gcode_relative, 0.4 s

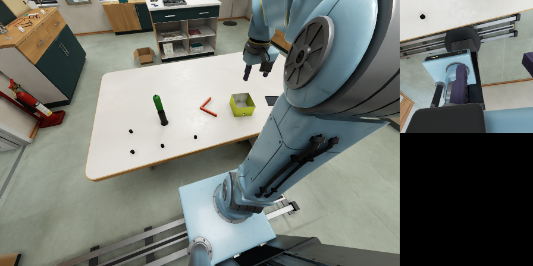R 385 -135 1131, 1 0 -100, 0 -100 0, 72. Base. Camera 9 164 1407, 55 -17 -81, -30 -95 0

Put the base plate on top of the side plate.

M100 (base) 1.3 -59.5 0.0
